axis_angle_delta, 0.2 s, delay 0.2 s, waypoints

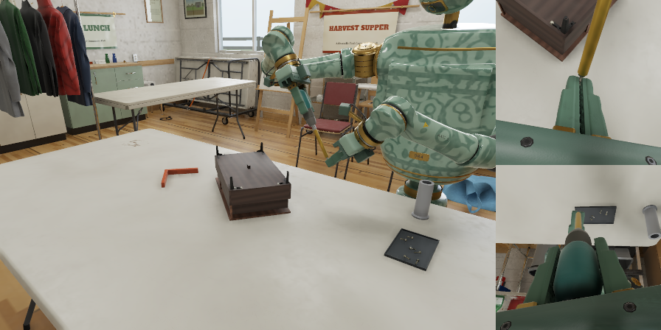R 478 -231 324, 10 56 -83, -97 -12 -20, 34. L 495 -135 197, -11 -70 -70, -99 16 0, 2. Base. Camera 1269 240 515, -70 -61 -36, -65 76 -1

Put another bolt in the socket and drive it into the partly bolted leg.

right position: 0.0 0.0 0.0; rotation: 0.83 0.33 0.44 0.1; gripper: 0.0
left position: -0.1 -0.2 0.1; rotation: 0.95 -0.12 -0.29 0.5; gripper: 0.0
base: 0.0 0.0 0.0
